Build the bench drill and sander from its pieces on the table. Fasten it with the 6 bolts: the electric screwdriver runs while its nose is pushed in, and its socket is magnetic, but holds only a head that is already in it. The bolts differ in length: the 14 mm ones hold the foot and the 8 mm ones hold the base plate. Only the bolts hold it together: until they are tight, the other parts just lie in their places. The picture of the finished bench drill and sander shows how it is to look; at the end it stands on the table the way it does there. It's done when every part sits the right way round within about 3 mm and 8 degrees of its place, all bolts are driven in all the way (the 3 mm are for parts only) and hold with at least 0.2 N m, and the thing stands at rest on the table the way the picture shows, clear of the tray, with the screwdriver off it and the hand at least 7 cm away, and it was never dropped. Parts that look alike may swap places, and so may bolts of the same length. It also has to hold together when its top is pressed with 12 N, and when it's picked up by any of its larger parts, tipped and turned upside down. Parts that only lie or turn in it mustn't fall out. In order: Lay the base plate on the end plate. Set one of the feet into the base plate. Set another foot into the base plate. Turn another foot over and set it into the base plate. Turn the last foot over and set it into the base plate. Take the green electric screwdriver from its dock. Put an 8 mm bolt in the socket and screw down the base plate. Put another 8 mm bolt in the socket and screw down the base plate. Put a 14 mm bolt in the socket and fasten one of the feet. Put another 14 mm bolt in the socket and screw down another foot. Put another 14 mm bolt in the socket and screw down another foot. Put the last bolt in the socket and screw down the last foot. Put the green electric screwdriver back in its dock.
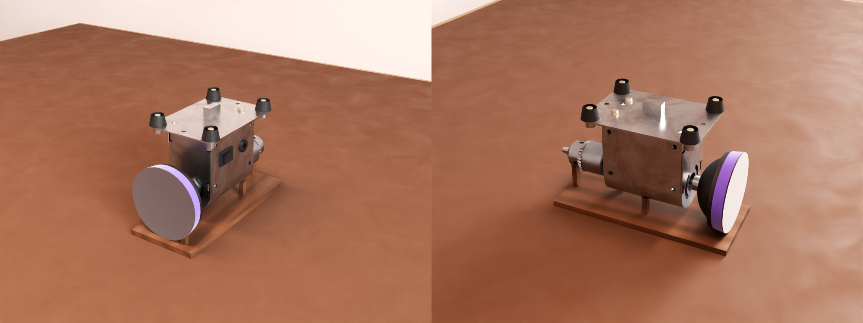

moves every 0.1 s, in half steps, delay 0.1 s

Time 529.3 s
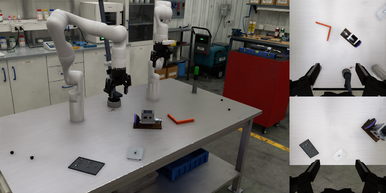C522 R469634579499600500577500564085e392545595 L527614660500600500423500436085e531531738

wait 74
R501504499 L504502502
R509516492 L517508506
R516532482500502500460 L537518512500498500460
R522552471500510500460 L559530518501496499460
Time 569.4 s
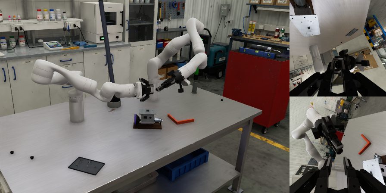C522 R514638621572516567509594468030e384597552 L525639623420546462524466409015e586558720

R518500505
R517500503
R510500502
hold
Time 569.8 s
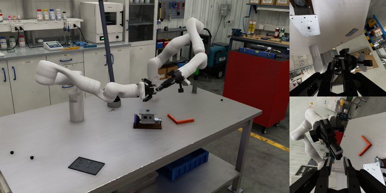C522 R518638621572516567509594468030e388598551 L525639623420546462524466409015e586558720

R501500501500500500470
hold
hold
hold
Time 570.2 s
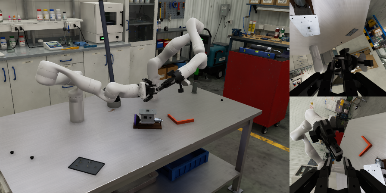C522 R518638622572516567509594468020e389598551 L525639623420546462524466409015e586558720

L500500500
hold
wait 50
L500500500500500500515
hold
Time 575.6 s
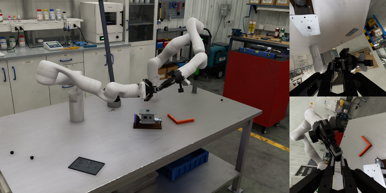C522 R518638621572516567509594468014e389598551 L525638623420546462524466409015e586558720

hold
hold
hold
hold
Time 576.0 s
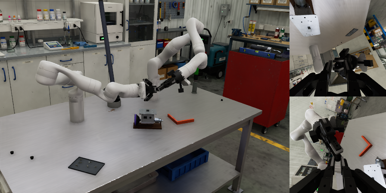C522 R518638622572516567509594468014e389598551 L525638623420546462524466409031e586558720

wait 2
R492502497500500503500 L508500503
R475506494 L527498508
R466510494500496511500 L552500517501500499500
R469514499498492524500 L571504529503500497500
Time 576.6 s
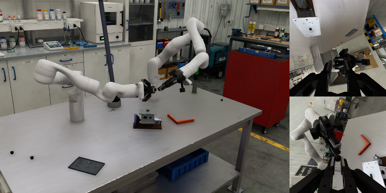C522 R514640621571519568506595468014e385595553 L530638625420547462524466409031e587558722

R476516504496490534500 L581512541506498497500e509496527
R479518507496490537500 L582520554510496493500
R484520507495490538500 L575526564513496490500
R487522510493490539500 L573532571517494489500
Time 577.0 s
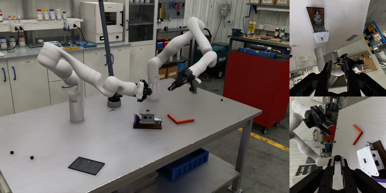C522 R509643621561535571487593466014e390580560 L545641634423552463524470408031e588557726

R487524510493492539500 L572536575519494488500
R486526508492494538500 L573534579519494488500
R487526510492494538500 L573532579519492485500
R487524510491494539500 L576530580519492485500
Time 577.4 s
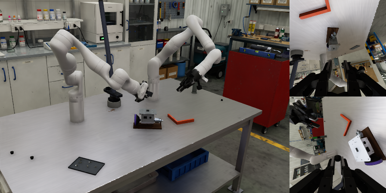C522 R506648623545553572464585461014e402565571 L561648651430562466527480406031e587554734

R484524507488494539500 L576524577517492486500
R484524507486496538500 L577524578517492486500
R487526507486498538500 L573524577517492486500
R489526505486498538500 L575524578517492486500
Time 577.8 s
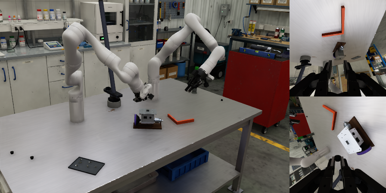C522 R503654625523570568441565453014e418557583 L579655669440574471533489406031e584550742

R487526507486498538500 L575528578517490486500
R488524508485500536500 L575530575516490485500
R490526510484500535500 L573532574516490485500
R490526507481500535500 L576530574516490485500e497498506
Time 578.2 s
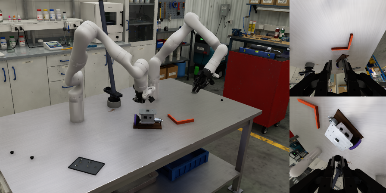C522 R500659626506579561428546448014e428556588 L593660684448582475538496408031e584550745

R491528505481500535500 L576530577516490485500
R493528504481500535500 L577526578515490483500
R493530504479500533500 L575526578515488483500
R493532504478500532500 L570524577515488483500
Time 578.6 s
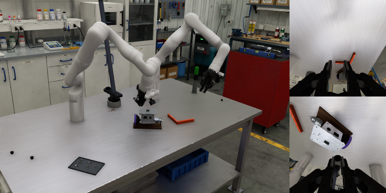C522 R498665627482586548419515444014e445558598 L611667702461590481546501411031e585550749

R494538503482500525500e555526520 L568526574515488483500
R497546503491500514500 L566528572513488485500
R499538501 L568530574513488485500
R500518503 L572528575512488483500
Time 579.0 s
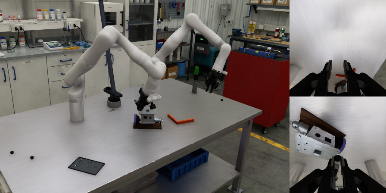C522 R498672627472587541418500443014e453562600 L624672716471595486554504416031e586550751

L573524577512488483500
R500500500 L576522577513488482500
L575522575512488483500
L575524578510486482500
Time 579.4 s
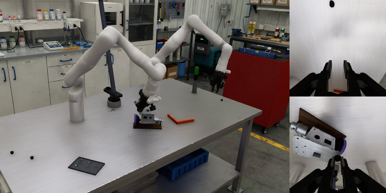C522 R498674627472587541418501443014e454563600 L639677732484598493561504421031e589553753

L573524579510486482500
L570522574509490483500
L565534571507492487500
L558550561504494490500e535536511
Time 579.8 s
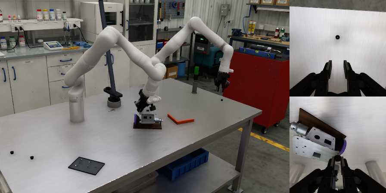C522 R498674627473587541418501443014e454563600 L657683751497600499569501427031e595558758

L540562542503496494500
L522556520502498496500
L510538504
L501518499
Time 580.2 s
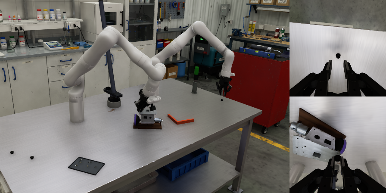C522 R498674627472587541418501443014e454563600 L663694757499600500570500429031e601564759

hold
hold
hold
hold
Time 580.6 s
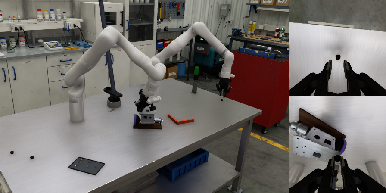C522 R498674627472587541418501443014e454563600 L662695757500600500570500429031e601565759

L500500500
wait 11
L500504500
R500504500 L501512501
R500508500 L501520501
R500510500 L501522501
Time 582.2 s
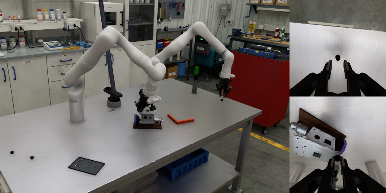C522 R498674627472587541418501443014e454563600 L663697757500600500570500429031e602566759

R501506501 L500522500
R501506499 L499520499
L499516499
L500512500
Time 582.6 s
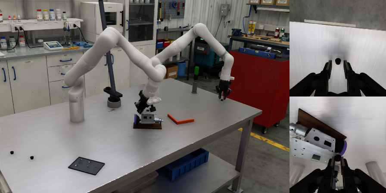C522 R498675627472587542418501443014e454564599 L663701757500600500570500429031e604568759

L500510500
L500506500
hold
hold
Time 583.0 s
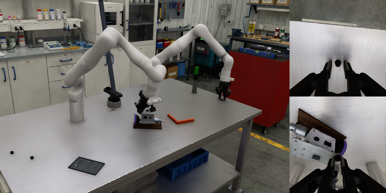C522 R498675627472587542418501443014e454564599 L663703757500600500570500429031e605569759

L500500500500500500469
hold
hold
hold
hold
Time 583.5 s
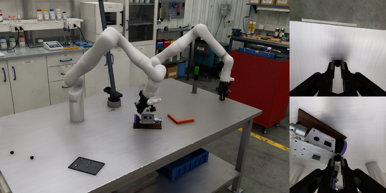C522 R498675627472587542418501443014e454564599 L663702757500600500570500429014e605569759

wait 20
R499504499
hold
hold
hold
R500504497
hold
hold
hold
hold
hold
hold
hold
hold
hold
hold
hold
hold
hold
hold
hold
hold
hold
hold
R497504497
hold
hold
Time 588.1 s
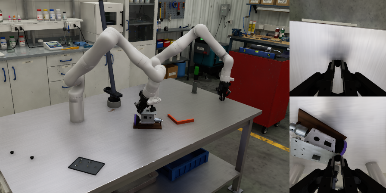C522 R498675627473587542418501443014e454563599 L663703757500600500570500429014e605569759

hold
hold
hold
hold
hold
hold
hold
hold
hold
hold
hold
hold
hold
hold
hold
hold
R499506496
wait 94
R499506496499500501516
L499486499
L497468500
L490442490
